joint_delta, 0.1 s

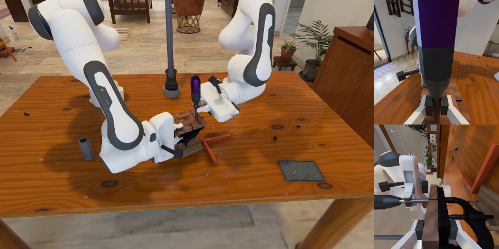R joints 4 46 18 107 71 85 -59, 498 25 133, -52 86 0, 0 0 -100, 34. L joints -12 3 29 157 123 70 21, 446 96 207, 35 -93 -12, -93 -36 7, 11. Camera 1118 3 669, -78 6 -63, 7 100 1

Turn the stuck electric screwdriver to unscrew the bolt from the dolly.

R500500500500501499500466 L507497507507548496484489
